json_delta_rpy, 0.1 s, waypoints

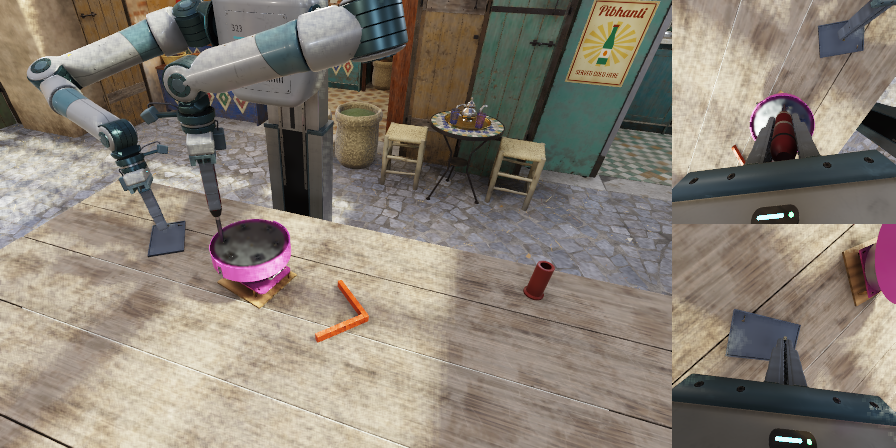R 485 -157 66, 11 32 -94, 73 62 29, 3. L 551 96 248, -1 0 -100, -82 -57 1, 30. Base. Camera 1125 577 698, -76 -26 -59, -33 94 2

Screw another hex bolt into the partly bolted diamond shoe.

{"right": {"position": {"x": 16.4, "y": 36.8, "z": 22.9}, "rotation": {"roll": 23.3, "pitch": 11.1, "yaw": -8.6}, "grip": 0.04}, "left": {"position": {"x": -0.1, "y": 0.0, "z": -3.2}, "rotation": {"roll": 0.1, "pitch": 0.1, "yaw": -0.1}, "grip": 0.15}, "base": {"forward": -0.1, "left": -0.3, "turn_left": 0.0}}
